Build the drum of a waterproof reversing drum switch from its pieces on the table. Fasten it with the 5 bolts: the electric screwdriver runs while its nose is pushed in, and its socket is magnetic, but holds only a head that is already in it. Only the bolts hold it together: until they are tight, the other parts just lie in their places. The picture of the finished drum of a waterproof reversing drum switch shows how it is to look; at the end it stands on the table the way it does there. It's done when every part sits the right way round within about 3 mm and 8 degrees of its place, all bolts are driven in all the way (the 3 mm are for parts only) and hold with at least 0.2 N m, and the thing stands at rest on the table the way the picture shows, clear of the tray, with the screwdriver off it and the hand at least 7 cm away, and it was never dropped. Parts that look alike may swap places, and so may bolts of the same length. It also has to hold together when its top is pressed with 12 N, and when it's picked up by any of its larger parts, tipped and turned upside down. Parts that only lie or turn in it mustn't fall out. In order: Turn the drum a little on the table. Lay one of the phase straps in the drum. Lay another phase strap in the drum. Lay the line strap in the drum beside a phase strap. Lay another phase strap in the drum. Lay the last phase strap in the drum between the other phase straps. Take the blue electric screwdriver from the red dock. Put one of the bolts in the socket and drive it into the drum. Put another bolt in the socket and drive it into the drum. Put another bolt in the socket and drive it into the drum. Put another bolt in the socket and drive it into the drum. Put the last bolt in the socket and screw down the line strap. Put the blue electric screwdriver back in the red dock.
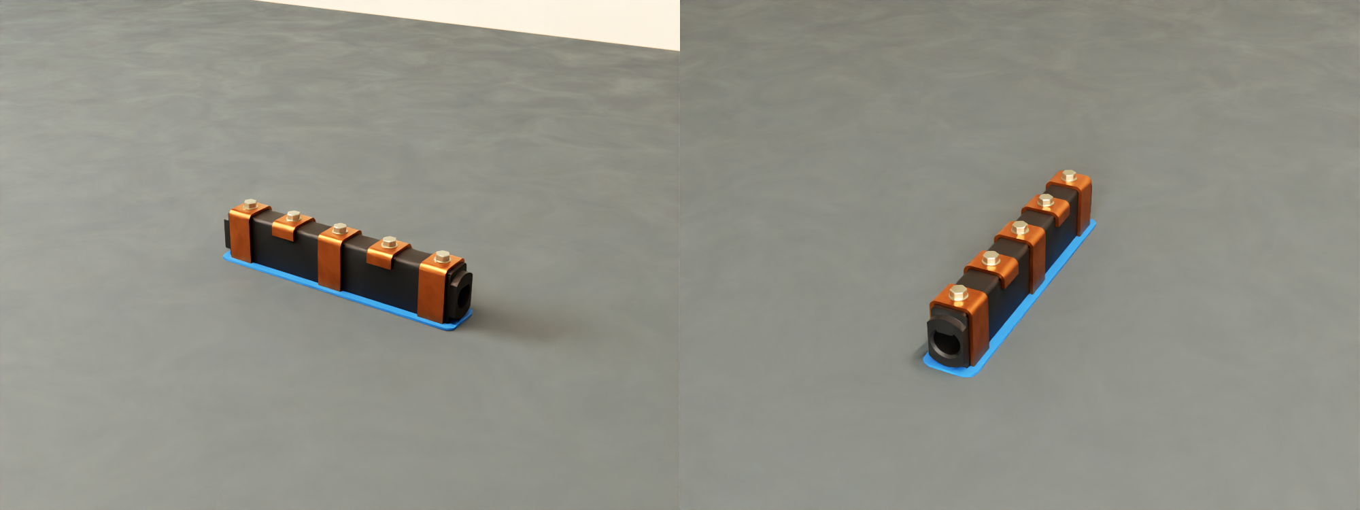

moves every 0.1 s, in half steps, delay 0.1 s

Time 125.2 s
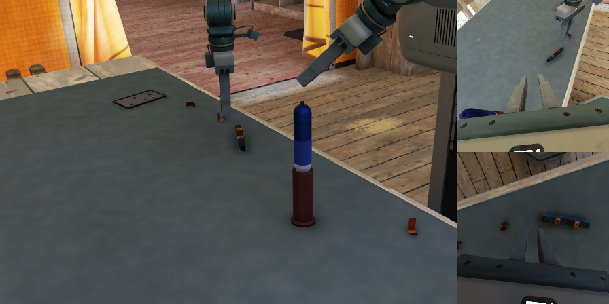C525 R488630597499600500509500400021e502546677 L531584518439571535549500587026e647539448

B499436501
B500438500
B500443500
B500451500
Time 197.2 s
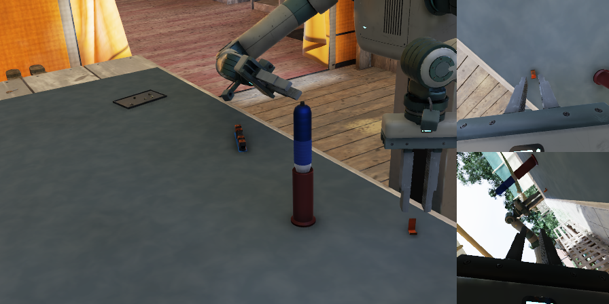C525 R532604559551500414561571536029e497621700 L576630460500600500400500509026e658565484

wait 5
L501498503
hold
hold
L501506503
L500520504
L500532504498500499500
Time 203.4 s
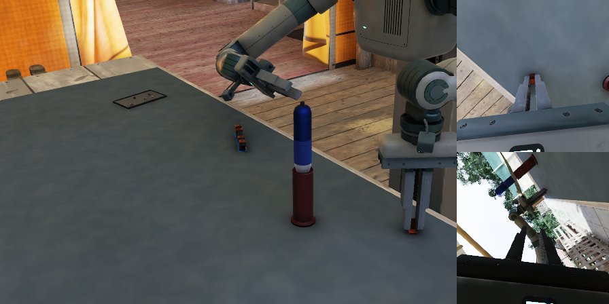C525 R532604559551500414561571536029e497621700 L576640461500600500400500508011e657568484

L499464502
L497448505505496503500
L494438515511488506500
L487434536524476511500
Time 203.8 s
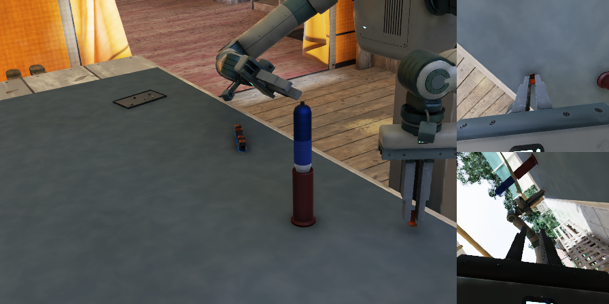C525 R532604559551500414561571536029e497621700 L575634461499600501400499507011e657567484

L478432561533466516500
L468436587545458518500
L457440607554452518500
L450446621562450516500
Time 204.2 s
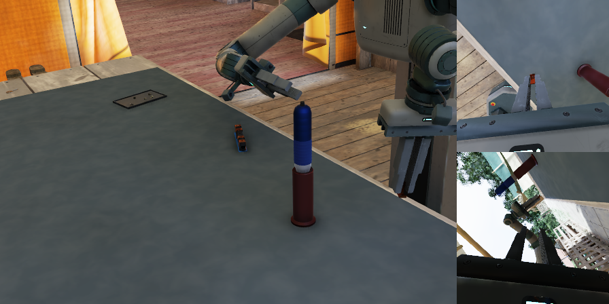C525 R532604559551500414560571536029e497621700 L571623471488597519401491486011e659565484

L447452626567450511500
L448458629569452508500e510510503
L449462630571454504500
L450464632572458501500
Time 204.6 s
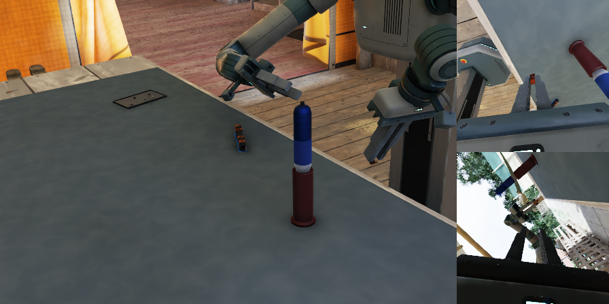C525 R532604559551500414561571536029e497620700 L562616492472583548411496456011e661567485

L448466631573460499500
L447466630575464496500
L447468630576468494500
L447470630578472490500
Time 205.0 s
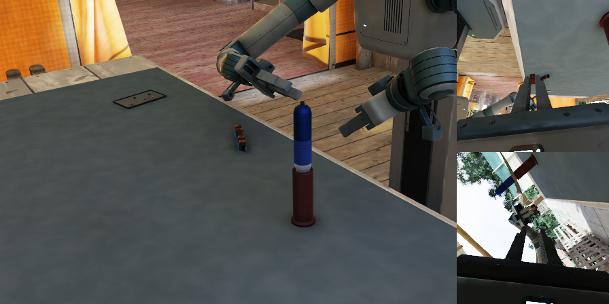C525 R532604559551500414561571536029e497620700 L552610516458555572424523439011e663571486

L448472631579476489500
L449474627577480488500
L450478621574484486500
L454484605566490488500e461560508
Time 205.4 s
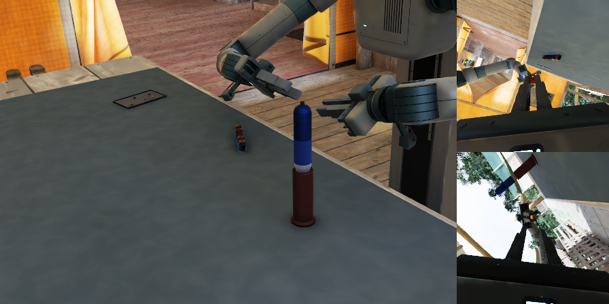C525 R532604559551500414561571536029e497620700 L543606537451523584434554447011e660580487

L460488585556494490500
L470492563541496493500
L478494545528498495500
L488496526
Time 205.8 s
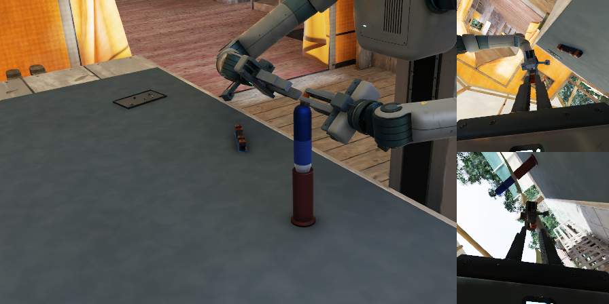C525 R532604559551500414561571536029e497620700 L537604548449503586439569461011e655587488

L495498513507500499500
L500498504
hold
hold
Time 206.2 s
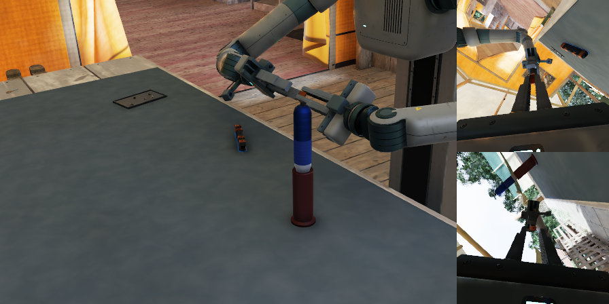C525 R532604559551500414561571536029e497620700 L536604550449500586439571464011e654589488

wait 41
R504500497498500499500
R510502490496502498500
R516502479495504497500
R520500472495506497500
R520496468495508497500
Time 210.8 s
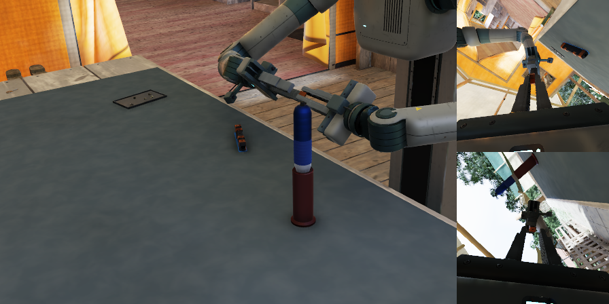C525 R534605556550498413562571534029e498622699 L536604550449500586439571464011e654589488

R518496471495506497500
R514496478
hold
R502498496498502499500
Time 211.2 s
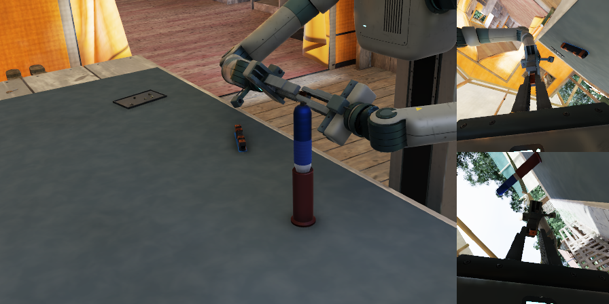C525 R536605551547495412564571530029e500624694 L536604550449500586439571464011e654589488

hold
hold
hold
R501498503500500500484
hold
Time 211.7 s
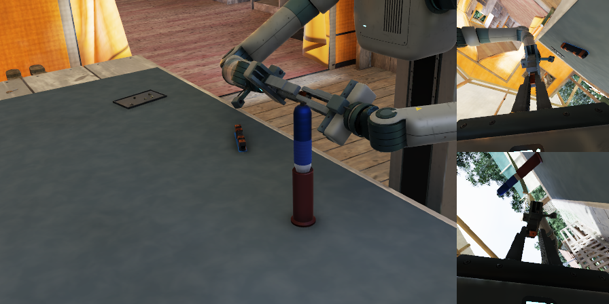C525 R536605551547494412564571529029e500624694 L536604550449500586439571464011e654589488

hold
hold
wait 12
L501498503500500500515
hold
